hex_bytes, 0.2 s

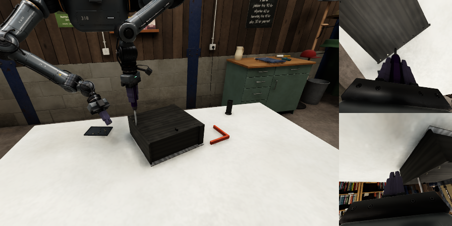R -327 433 741, 53 73 -42, 62 1 78, 2. L -179 302 737, 0 100 0, -32 0 -95, 27. Base. Camera 581, -1 46 89, 100 2 0

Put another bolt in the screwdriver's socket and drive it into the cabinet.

800800800800800800FFF8077FB7A3800800800FFF800800800
